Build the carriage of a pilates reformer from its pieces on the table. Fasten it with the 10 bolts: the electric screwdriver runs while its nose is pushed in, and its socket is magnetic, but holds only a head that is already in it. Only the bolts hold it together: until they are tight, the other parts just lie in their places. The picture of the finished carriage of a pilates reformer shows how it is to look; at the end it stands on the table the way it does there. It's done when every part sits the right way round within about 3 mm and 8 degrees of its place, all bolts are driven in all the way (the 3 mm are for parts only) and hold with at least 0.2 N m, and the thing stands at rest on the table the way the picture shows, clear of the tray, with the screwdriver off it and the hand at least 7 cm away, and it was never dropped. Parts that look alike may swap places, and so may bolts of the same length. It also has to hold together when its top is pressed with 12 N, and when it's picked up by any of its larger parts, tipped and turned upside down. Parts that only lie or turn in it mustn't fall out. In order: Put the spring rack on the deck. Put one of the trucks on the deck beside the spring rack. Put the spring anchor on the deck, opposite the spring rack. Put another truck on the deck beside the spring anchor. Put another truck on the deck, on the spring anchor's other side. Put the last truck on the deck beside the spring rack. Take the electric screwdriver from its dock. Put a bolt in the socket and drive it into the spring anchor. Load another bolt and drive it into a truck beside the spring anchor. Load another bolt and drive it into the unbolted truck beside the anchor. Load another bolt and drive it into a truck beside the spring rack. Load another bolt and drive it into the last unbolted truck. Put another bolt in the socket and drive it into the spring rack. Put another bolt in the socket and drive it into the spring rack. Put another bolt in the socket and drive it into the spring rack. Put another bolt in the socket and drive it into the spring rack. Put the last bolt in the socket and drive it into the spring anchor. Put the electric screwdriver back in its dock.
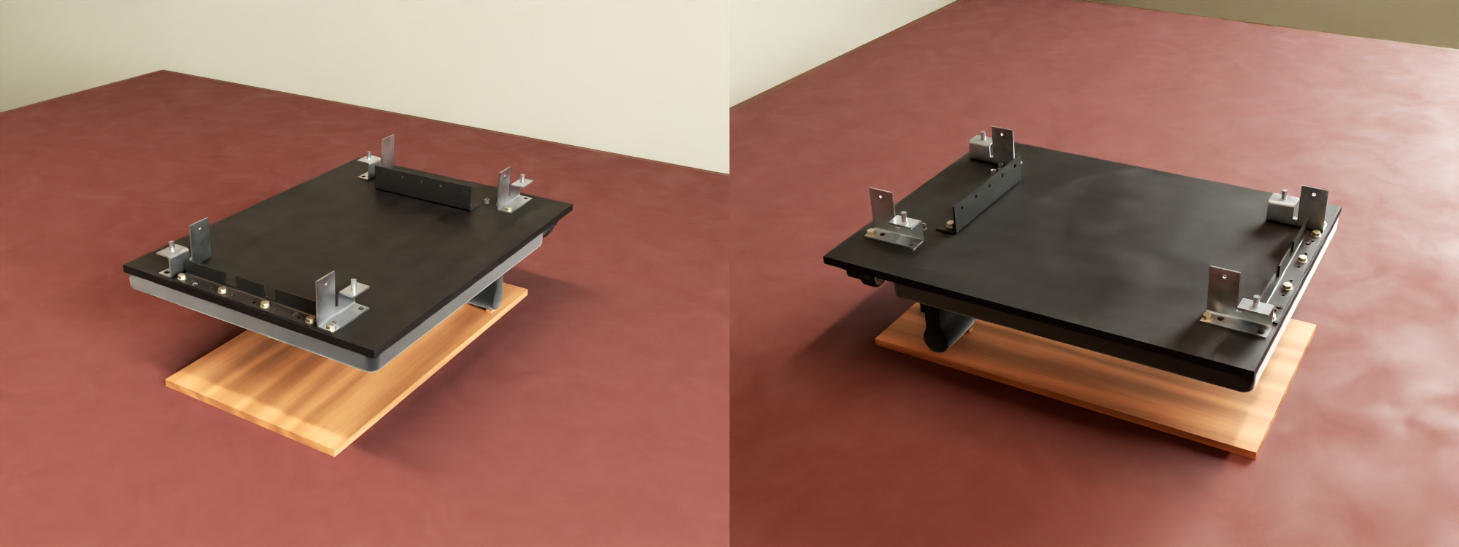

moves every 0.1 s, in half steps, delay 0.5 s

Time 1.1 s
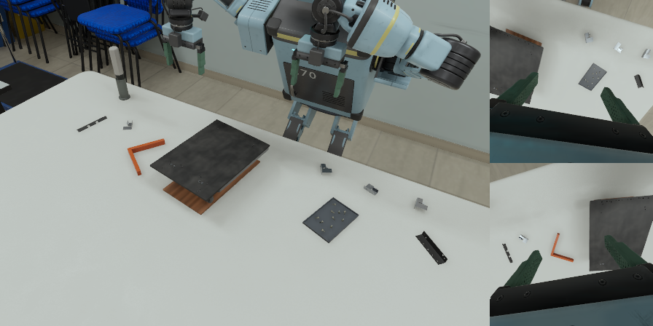C542 R451633506500600501587501451110e447573583 L544621458500600500588499452110e615591439

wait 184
R498500498
R495502493496500501500
R492502489493498503500
R488502486491498505500
R483502479487498506500
R477504475485496508500e501500504
R474502470483496508500
R473500466480496509500
R469498463478494513500e499502506
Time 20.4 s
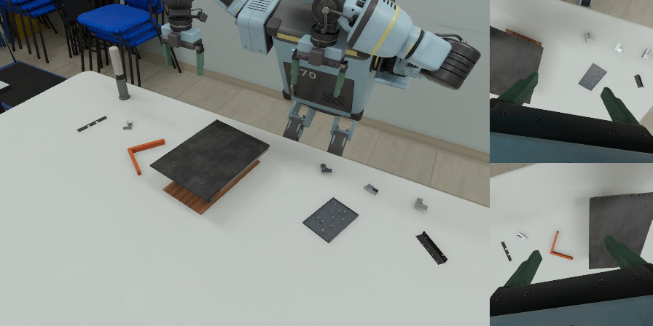C542 R450633504498600498588500452110e447574583 L544621458500600500588499452110e615591439

R464496458476492515500
R462492456473490516500e499502506
R460490454471488518500
R460484452469486520500e497504508
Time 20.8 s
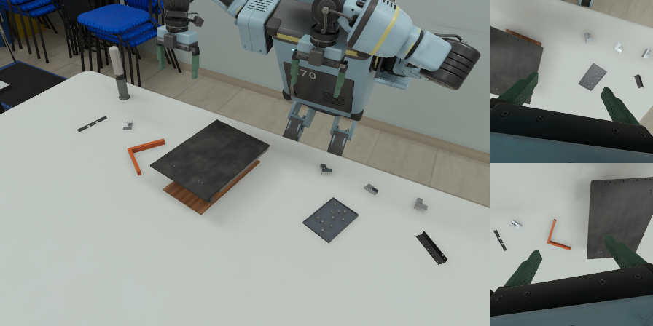C542 R446634499493599487589500454110e446574583 L544621458500600500588499452110e615591439

R461480450469484522500
R461474450468482524500e499504508
R463470450466480525500
R466462453466478527500e497506510
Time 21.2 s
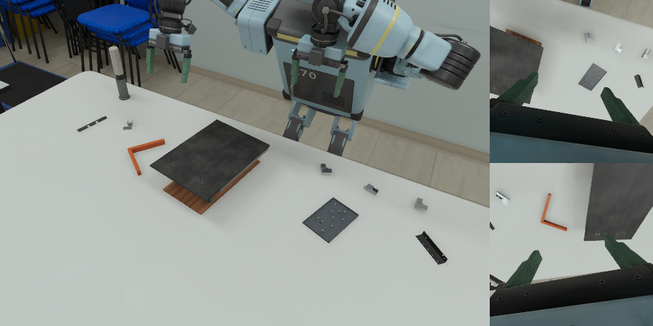C542 R438633490485594469591502459110e446575584 L544621458500600499588499452110e615591439

R472460456465476529500e499504510
R480458459467472532500e499504510
R489456462467470532500e497508510
R499454467467468534500e496508512
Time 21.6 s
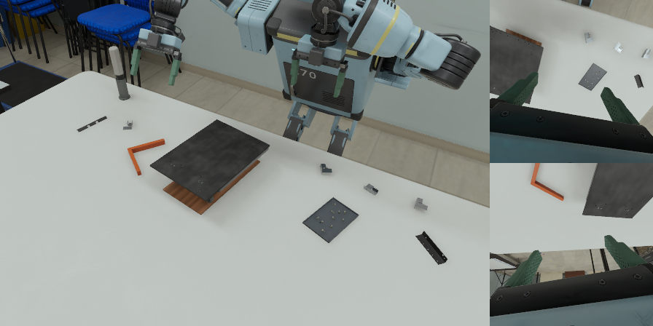C542 R429629479476581446595508470110e445576586 L544621458500600500588499452110e615591439

R506456475469466534500e494510511
R513454482471462536500e494510511
R518452488470460542500
R518454499471460546500e498510514
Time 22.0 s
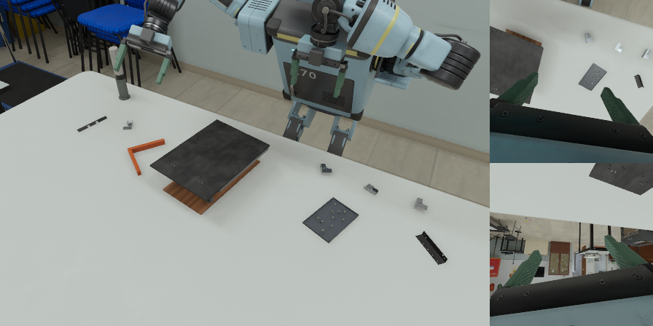C542 R423620469473558424596524484110e445578587 L544621458500600500588499452110e615591439

R517458510477462549500
R516464518483464550500e502504516
R511474524487468551500
R504490531493470549500e500506516
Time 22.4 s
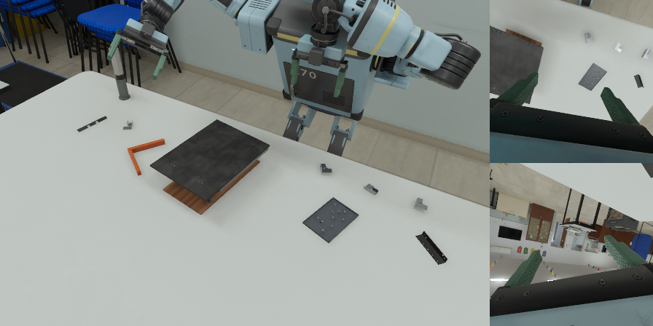C542 R424610463484532407588547501110e444579590 L544621458500600499588499452110e615591439

R501500535497472550500
R501512538503472549500e502504516
R498522544507472550500
R493534548514474546500e502504514
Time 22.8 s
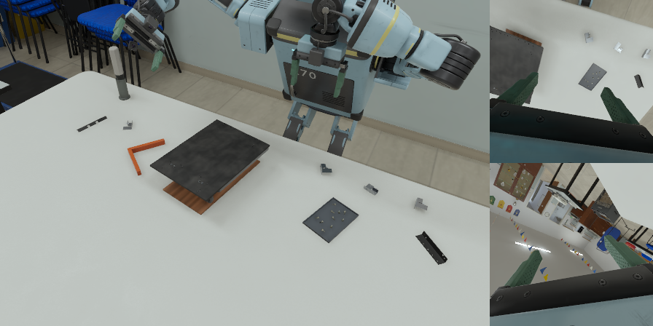C542 R428601464504513401563577512110e444580593 L544621458500600500588499452110e615591439

R488544553518474543500
R482552558520476541500e502504514
R475556561525478540500e502506514
R468558566529480538500e502504512
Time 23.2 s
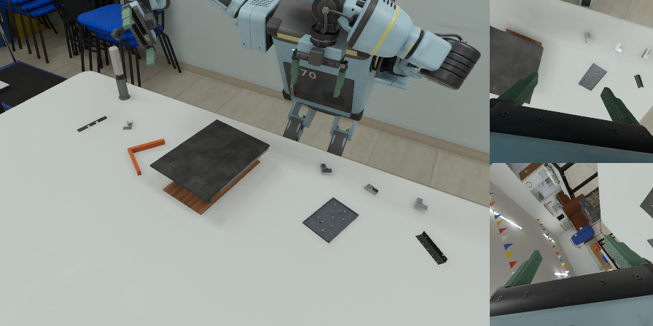C542 R429601472521515404526594521110e444581597 L544621458500600500588499452110e615591439

R463560572531482535500e503502510
R459558577532484533500e503502510
R456556581534486529500e503502510
R454552582536488527500e503502508
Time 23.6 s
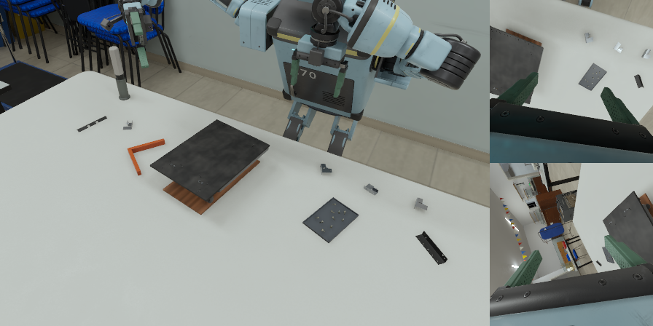C542 R426610484531536412488593534110e445582600 L544621458500600500588499452110e615591439

R452546584535490525500e503502508
R454542584535492521500e503502508
R454534582536496519500e503500507
R456530581534498517500e501500506
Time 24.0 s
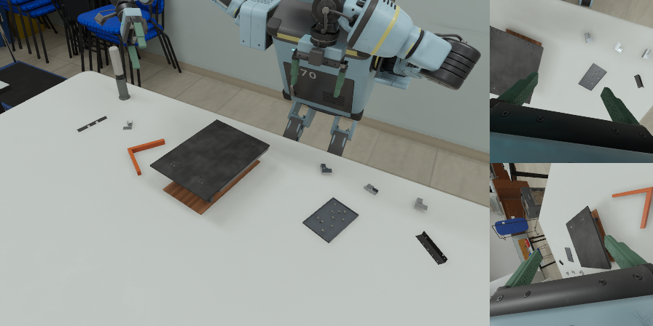C542 R418623500529562427458576549110e445583603 L544621458500600500588499452110e615591439

R458524581532498515500e501502506
R461518577530498514500e501502506
R465516572529500512500e501502504
R471510564527502510500e501500504
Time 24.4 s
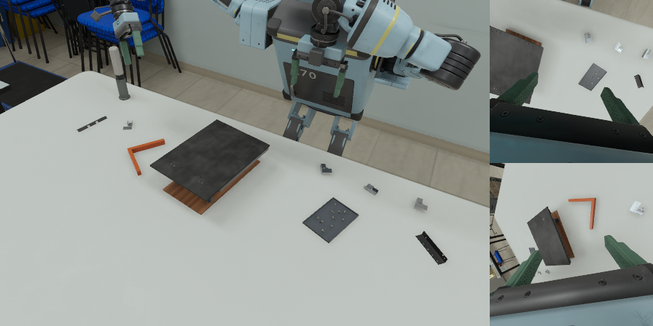C542 R408633518520584449442552562110e446584606 L544621458500600500588499452110e615591439

R473508561525502510500e501500504
R476506553521502507500
R481504546518502505500e500502502
R484500538516502504500
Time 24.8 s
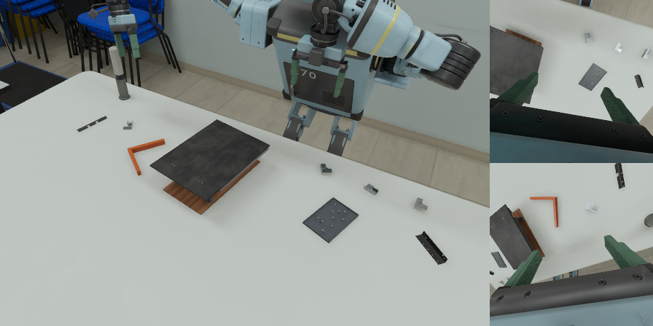C542 R398639536510595471436528571110e446585608 L544621458500600500588499452110e615591439

R488500531512502504500e500502502
R491500523510502503500
R496500514
R497500506
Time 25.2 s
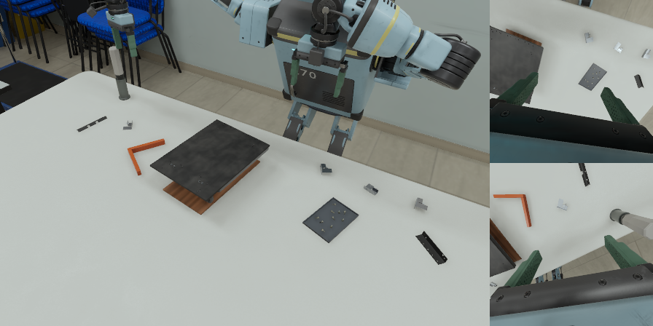C542 R392641550503599489436511576110e447585609 L544621458500600500588499452110e615591439

hold
R500500500502500500500
hold
hold
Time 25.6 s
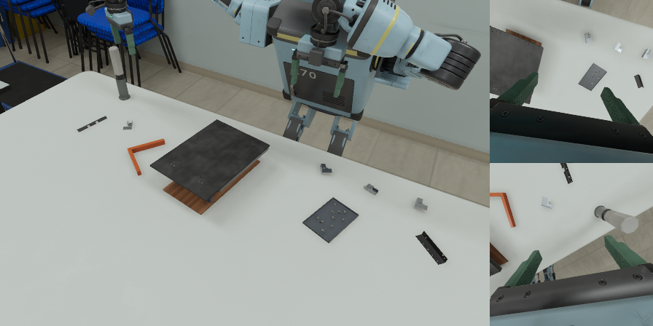C542 R390641557501600498437502577110e447585609 L544621458500600500588499452110e615591439

hold
hold
L496502497500502502500
L491502495499504506500
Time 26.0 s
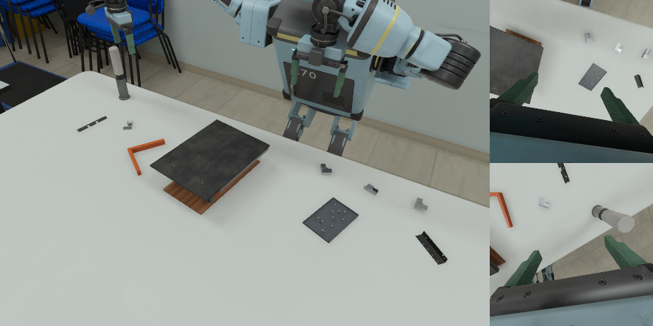C542 R389641558500600500437501578110e447585609 L544621458500600499588499452110e615591439

L485504494499508508500
L481506491496510512500
L473506488496512514500e504504499
L470506486493516517500
L464504483491518519500
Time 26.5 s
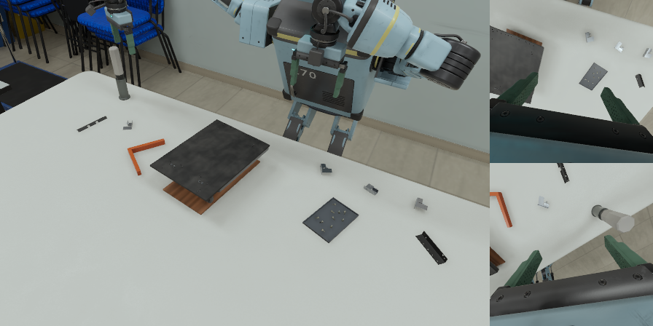C542 R389641558500600500437500578110e447585609 L543621458499600499587500451110e615591439

L460504480491522523500e505510495
L455504477488524525500
L451500473484526528500
L448496470480530529500e509514495
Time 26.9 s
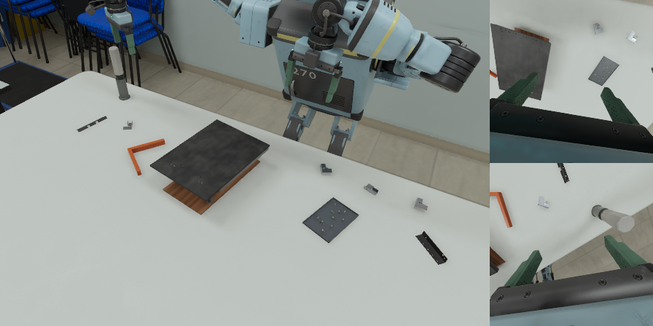C542 R389641558500600500437500578110e447585609 L538622456490599497582507444110e615593438

L446492470475532531500
L446486470471534532500
L444482468467536532500e509518493
L444476466461538533500
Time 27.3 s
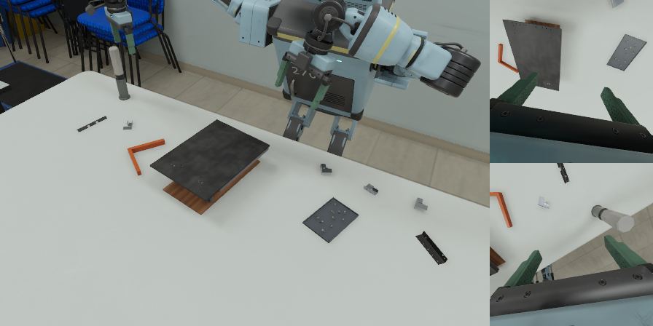C542 R389641558500600500437500578110e447585609 L529623451472596492569515430110e616595437

L446470468455540534500
L450464471449540533500e513522494
L451456473443540534500
L456450480437540533500
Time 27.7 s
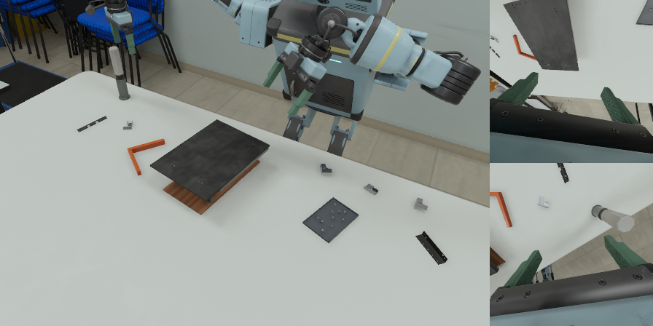C542 R389641558500600500437500578110e447585609 L517621445448584485546513412110e617599436

L462444486428538534500
L469438493421538533500
L475434503414536534500
L484432516408534535500
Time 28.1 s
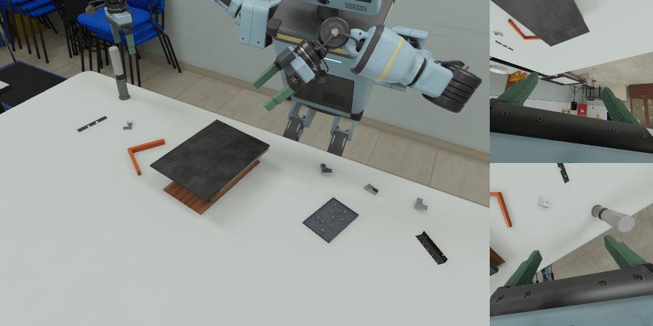C542 R389641558500600500437500578110e447585609 L506614438424561479516486402110e619603434

L493436531402532534500
L503440549396530534500
L513448563394530533500
L519460578392528533500
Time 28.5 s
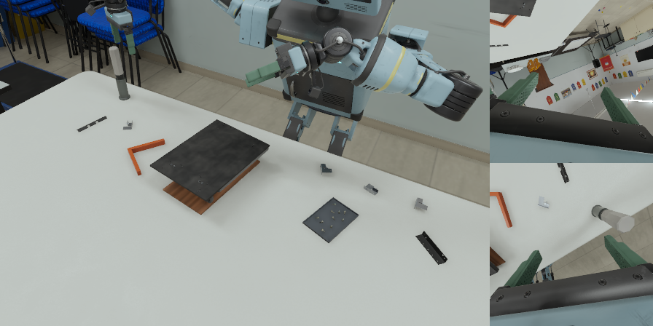C542 R389641558500600500437500578110e447585609 L498601436406527479499436423110e621609433

L526478587394528535500
L533496592394528533500
L539516593396528532500
L543534593396530532500
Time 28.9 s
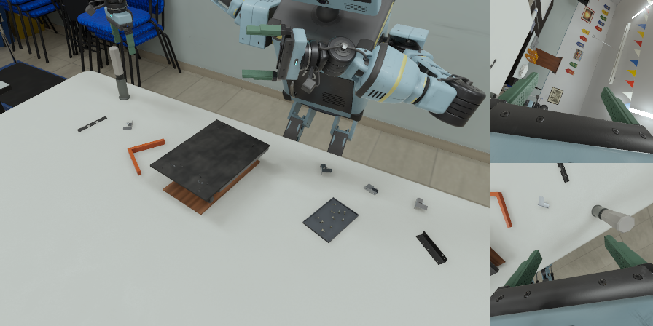C542 R389641558500600500437500578110e447585609 L497587444400491497509401488110e624612433

L546554587399532530500
L549572578401534528500
L551586564405534527500
L553598550407536525500
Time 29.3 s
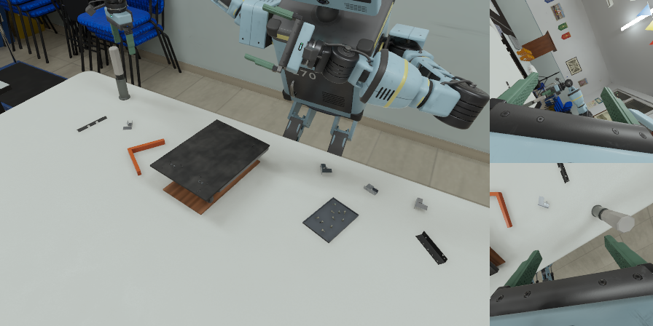C542 R389641558500600500437500578110e447585609 L504584463408478532537428558110e628614432

L556604534410538521500
L558608518415540518500
L558608502419542513500
L557606486422542509500
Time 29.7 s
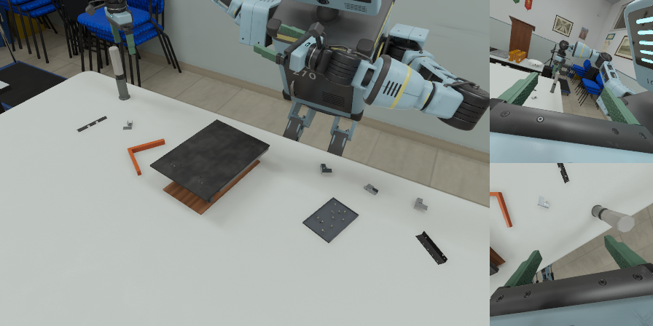C542 R389641558500600500437500578110e447585609 L514598481423497564564495577110e630615432

L556600474426542508500
L556594464433540504500
L555586455437540499500e506504501
Re497504504 L552574449440538495500
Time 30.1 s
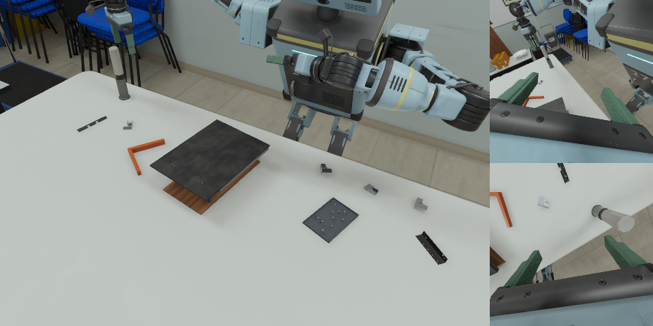C542 R389641558500600500437500578110e447585609 L526621487442533574578549539110e633616433

L548562444446536494500e504500501
Re497492504 L547550442451532493500
L547550442455530490500e504510499
Re499492504 L541532441459528490500
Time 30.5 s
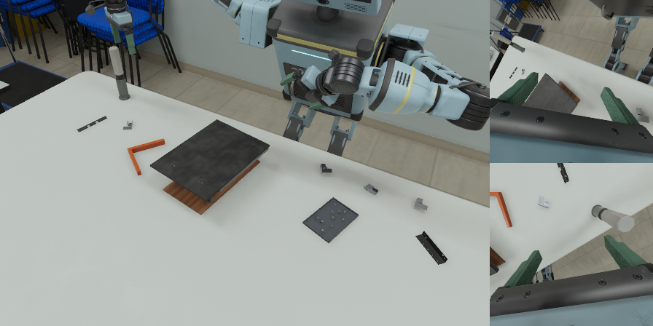C542 R389641558500600500437500578110e447585609 L539642480461568562578560483110e635615433

L538532447466524487500e502510498
Re500494502 L533518450467522489500
L532520458473518488500e502508500
L526510461477516489500
